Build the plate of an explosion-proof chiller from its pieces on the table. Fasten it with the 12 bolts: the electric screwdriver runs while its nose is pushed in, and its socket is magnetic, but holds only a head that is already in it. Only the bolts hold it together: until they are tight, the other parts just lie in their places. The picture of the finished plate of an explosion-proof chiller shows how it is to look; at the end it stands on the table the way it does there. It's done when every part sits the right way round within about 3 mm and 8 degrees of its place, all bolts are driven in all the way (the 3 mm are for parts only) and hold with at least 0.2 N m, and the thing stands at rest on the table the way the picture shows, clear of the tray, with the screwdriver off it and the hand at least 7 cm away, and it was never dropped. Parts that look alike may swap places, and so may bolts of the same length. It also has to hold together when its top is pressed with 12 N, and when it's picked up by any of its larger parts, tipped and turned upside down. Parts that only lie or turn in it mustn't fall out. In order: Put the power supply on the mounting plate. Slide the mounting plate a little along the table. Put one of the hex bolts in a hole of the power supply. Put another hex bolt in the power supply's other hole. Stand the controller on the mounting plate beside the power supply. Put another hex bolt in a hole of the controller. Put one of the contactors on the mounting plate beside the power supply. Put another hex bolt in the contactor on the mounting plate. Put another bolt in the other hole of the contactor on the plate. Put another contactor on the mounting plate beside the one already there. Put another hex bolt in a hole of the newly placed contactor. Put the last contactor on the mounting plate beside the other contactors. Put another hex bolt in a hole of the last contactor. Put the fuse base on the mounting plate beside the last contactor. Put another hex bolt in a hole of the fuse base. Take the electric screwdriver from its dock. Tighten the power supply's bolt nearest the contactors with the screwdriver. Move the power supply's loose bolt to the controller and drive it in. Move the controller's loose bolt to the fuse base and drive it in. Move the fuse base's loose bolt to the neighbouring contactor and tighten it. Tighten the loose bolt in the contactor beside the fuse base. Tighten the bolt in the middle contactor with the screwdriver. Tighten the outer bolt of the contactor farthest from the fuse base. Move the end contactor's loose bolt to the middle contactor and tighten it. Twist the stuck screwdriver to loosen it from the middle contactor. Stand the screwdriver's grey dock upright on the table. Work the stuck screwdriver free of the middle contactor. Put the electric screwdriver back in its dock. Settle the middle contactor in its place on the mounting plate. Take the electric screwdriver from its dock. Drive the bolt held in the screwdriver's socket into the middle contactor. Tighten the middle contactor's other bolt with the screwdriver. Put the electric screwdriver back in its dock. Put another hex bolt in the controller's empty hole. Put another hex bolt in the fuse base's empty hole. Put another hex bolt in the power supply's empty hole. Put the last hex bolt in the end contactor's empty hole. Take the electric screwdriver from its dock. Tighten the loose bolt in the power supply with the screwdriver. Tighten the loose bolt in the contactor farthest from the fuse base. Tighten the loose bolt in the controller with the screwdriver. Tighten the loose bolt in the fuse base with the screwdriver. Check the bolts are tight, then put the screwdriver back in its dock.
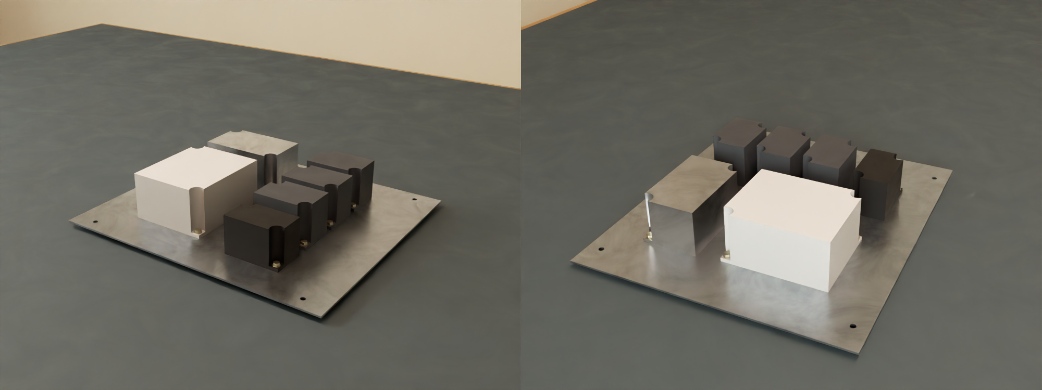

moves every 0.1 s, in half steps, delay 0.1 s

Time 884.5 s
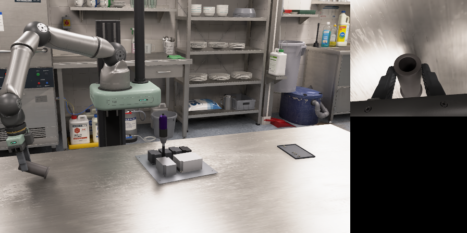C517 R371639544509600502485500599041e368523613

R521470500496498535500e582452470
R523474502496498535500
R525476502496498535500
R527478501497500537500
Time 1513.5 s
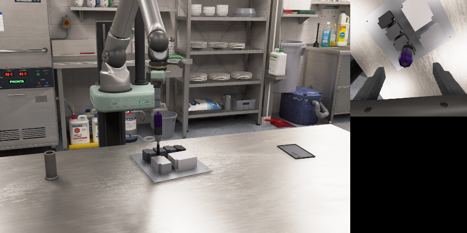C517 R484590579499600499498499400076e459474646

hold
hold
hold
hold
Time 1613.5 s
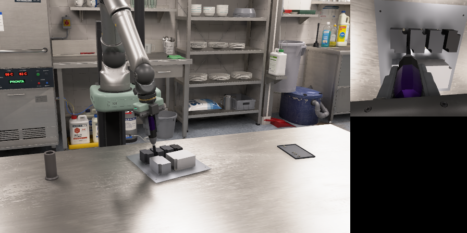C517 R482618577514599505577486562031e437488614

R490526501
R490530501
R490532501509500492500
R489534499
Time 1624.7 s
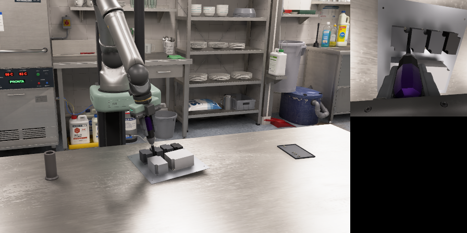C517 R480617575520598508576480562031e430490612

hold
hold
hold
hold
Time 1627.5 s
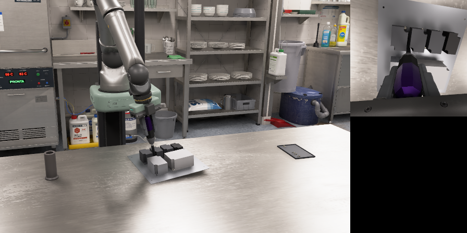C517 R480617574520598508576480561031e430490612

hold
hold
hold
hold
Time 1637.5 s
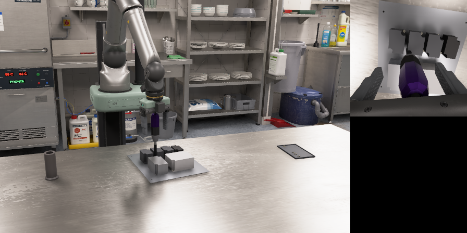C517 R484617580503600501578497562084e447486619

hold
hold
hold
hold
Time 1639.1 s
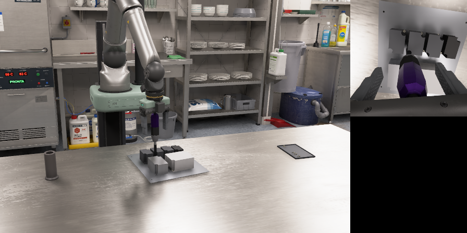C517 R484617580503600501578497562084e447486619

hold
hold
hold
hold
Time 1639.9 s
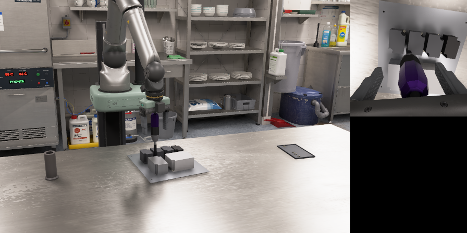C517 R484617580503600501578497562084e447486619

hold
hold
hold
hold
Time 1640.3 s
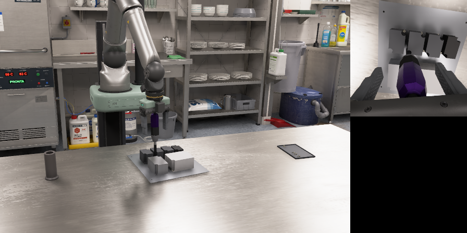C517 R484617580503600501578497562084e447486619

hold
hold
hold
hold
hold
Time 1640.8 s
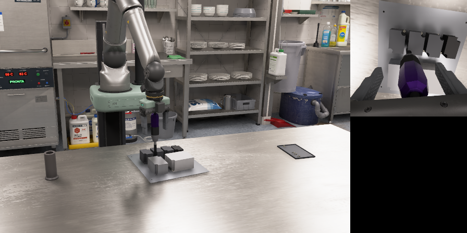C517 R484617580503600501578497562084e447486619

hold
hold
hold
hold
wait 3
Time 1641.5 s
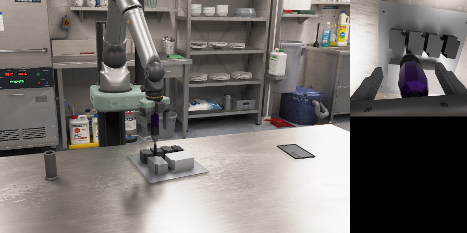C517 R484617580503600501578497562084e447486619

hold
hold
hold
hold
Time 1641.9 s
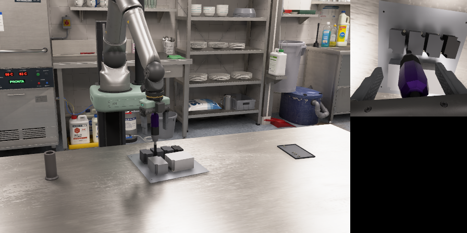C517 R484617580503600501578497562084e447486619

hold
hold
hold
hold
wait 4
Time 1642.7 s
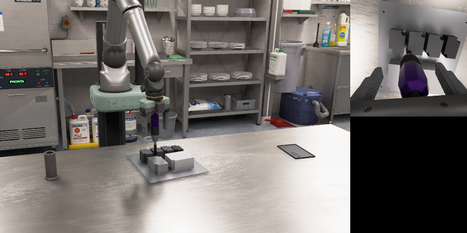C517 R484617580503600501578497562084e447486619

hold
hold
hold
hold
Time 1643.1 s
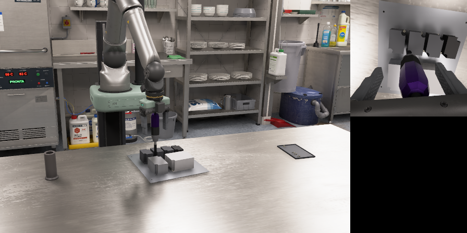C517 R484617580503600501578497562084e447486619

hold
hold
hold
hold
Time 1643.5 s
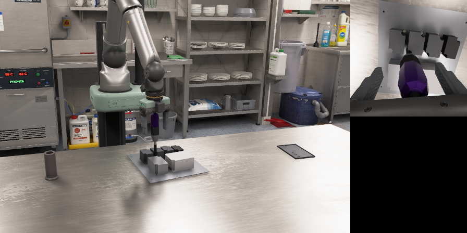C517 R484617580503600501578497562084e447486619

hold
hold
hold
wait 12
R500500500500494500500
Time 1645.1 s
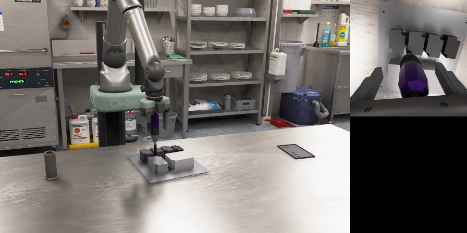C517 R484617580503600501578497562084e447486619

R500500503500486500500
R500500506500476500500
R498498507500464500500
R498498507500454500500
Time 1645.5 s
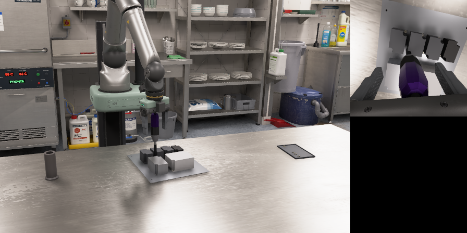C517 R484617580503600501571497570084e446486619

R498498507500448500500
R498500504500444500500
R498500501500442500500
R500500500500440500500
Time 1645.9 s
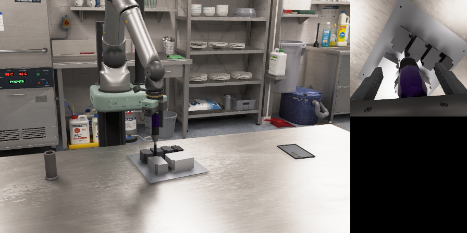C517 R484617582502600502539497592084e442487617

R500498500500440500500
R500498500500440500500
R499500498502440499500
R500500500502440499500
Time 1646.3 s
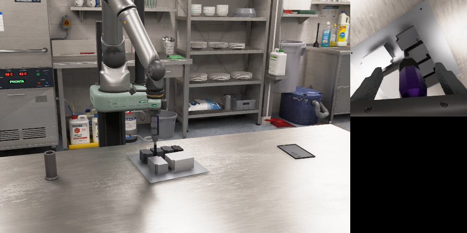C517 R483617583501600503493497600084e439488615

R500500500500442500500
R500500500500446500500
R500502500500452500500
R497502500500464500500
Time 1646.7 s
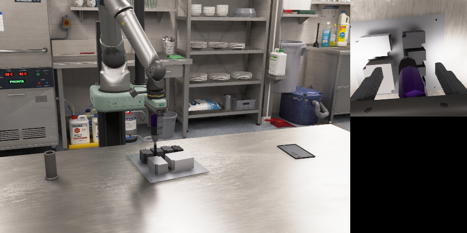C517 R482617583499600503450497586084e435489613

R500500500500478500500
R500500500500490500500
R500500500
hold
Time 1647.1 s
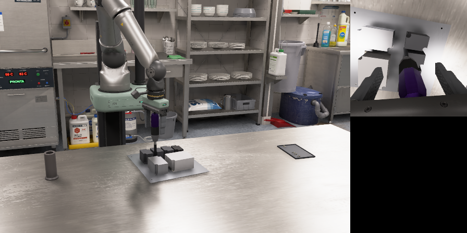C517 R481617583499600503434497575084e433490612

hold
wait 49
R500500500500500500526
R500500497
R502502493
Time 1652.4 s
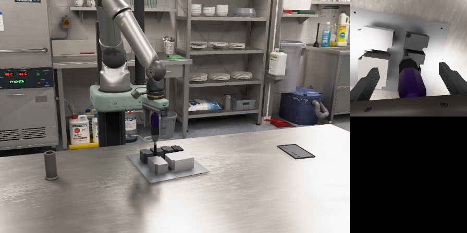C517 R481617583499600503434497575109e433490612

R502504490
R502504487
R503502485
R503502485
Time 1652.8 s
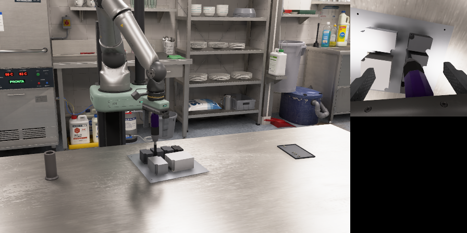C517 R482617581499600503434497575110e433491611

R502502487
R502502490
R499502493
R499500496
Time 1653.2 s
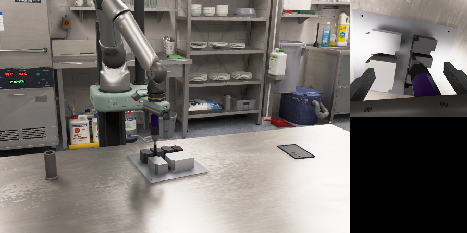C517 R482618578499600503434497575110e433493609

hold
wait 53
R500500500500500500466
hold
hold
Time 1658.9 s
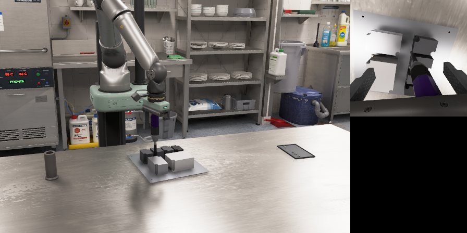C517 R482618578499600503434497575108e433493609

hold
hold
hold
hold
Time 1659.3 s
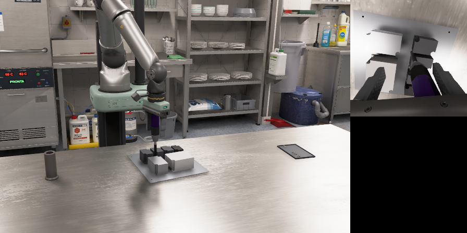C517 R482618578499600503434497575076e433493609

hold
hold
hold
hold
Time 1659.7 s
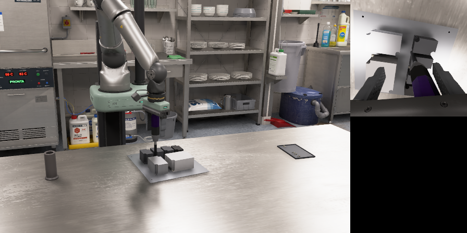C517 R482618578499600503434497575076e433493609

hold
hold
hold
hold
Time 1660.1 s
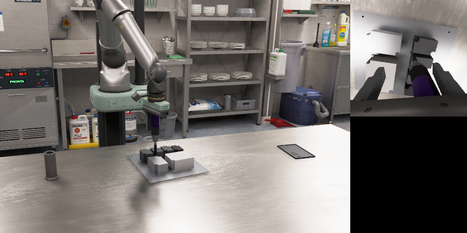C517 R482618578499600503434497575076e433493609

hold
hold
hold
hold
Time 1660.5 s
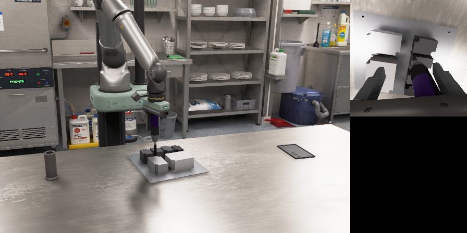C517 R482618578499600503434497575076e433493609

hold
hold
hold
hold
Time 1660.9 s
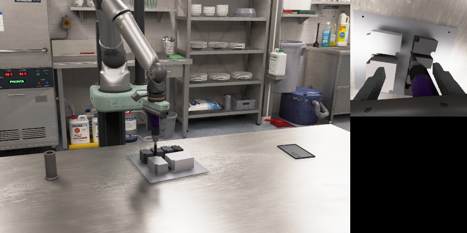C517 R482618578499600503434497575076e433493609

hold
hold
hold
hold
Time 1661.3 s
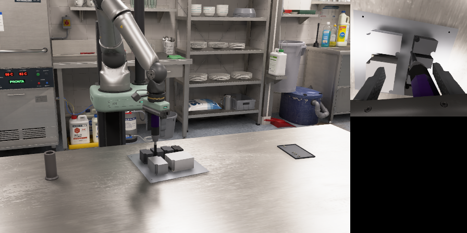C517 R482618578499600503434497575076e433493609

hold
hold
hold
hold
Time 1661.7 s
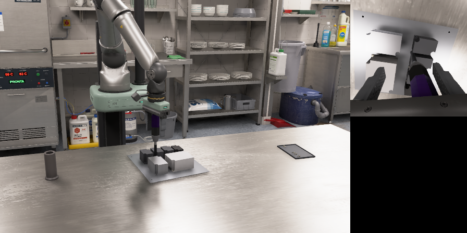C517 R482618578499600503434497575076e433493609

hold
hold
hold
hold
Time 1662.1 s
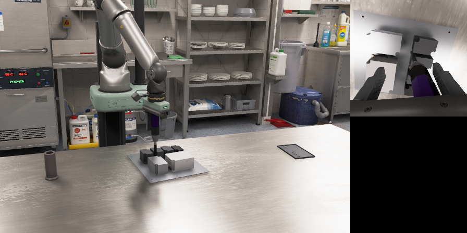C517 R482618578499600503434497575076e433493609

hold
hold
hold
hold
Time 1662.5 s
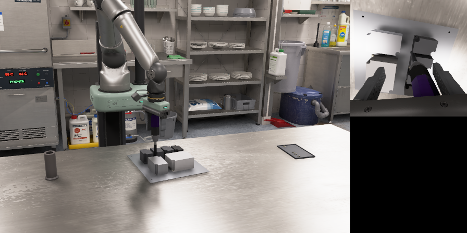C517 R482618578499600503434497575076e433493609

hold
hold
hold
hold
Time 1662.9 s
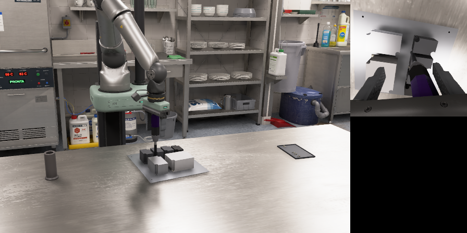C517 R482618578499600503434497575076e433493609

hold
hold
R500500500500500500482
hold
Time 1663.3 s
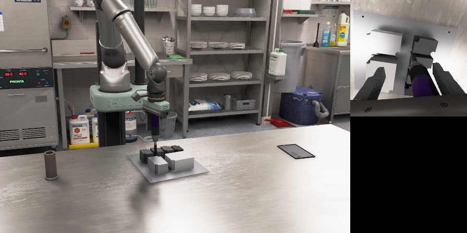C517 R482618578499600503434497575076e433493609

hold
hold
hold
hold
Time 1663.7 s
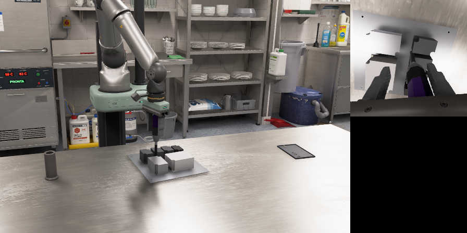C517 R482618578499600503434497575058e433493609

hold
hold
hold
hold
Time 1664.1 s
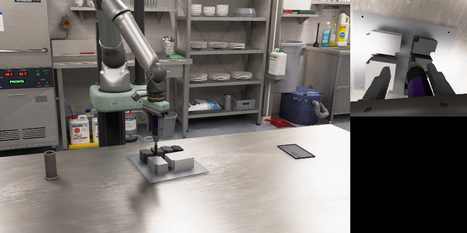C517 R482618578499600503434497575058e433493609

hold
hold
hold
hold
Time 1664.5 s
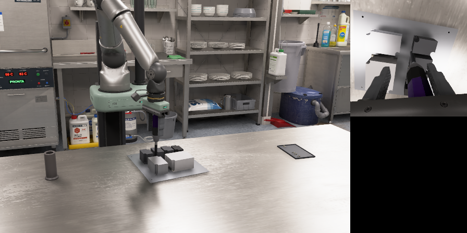C517 R482618578499600503434497575058e433493609

hold
hold
hold
hold
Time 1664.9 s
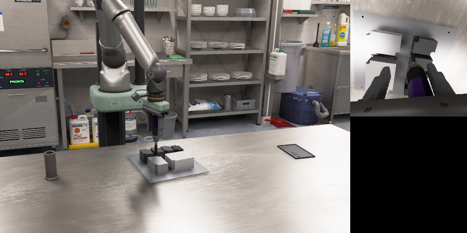C517 R482618578499600503434497575058e433493609

hold
hold
hold
hold
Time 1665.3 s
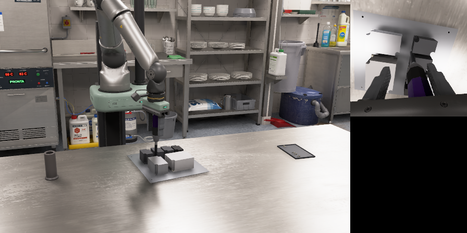C517 R482618578499600503434497575058e433493609

hold
hold
hold
hold
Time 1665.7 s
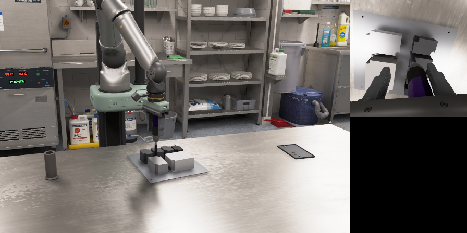C517 R482618578499600503434497575058e433493609

hold
hold
hold
hold
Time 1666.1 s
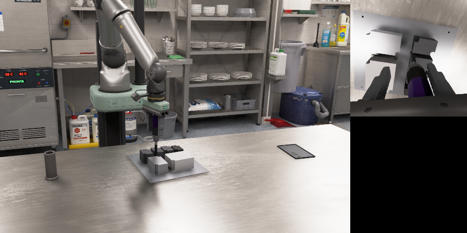C517 R482618578499600503434497575058e433493609

hold
hold
hold
hold
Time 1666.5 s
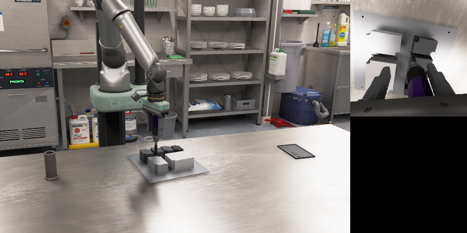C517 R482618578499600503434497575058e433493609

hold
hold
hold
hold
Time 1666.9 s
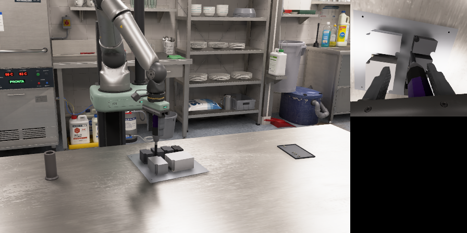C517 R482618578499600503434497575058e433493609

hold
hold
hold
hold
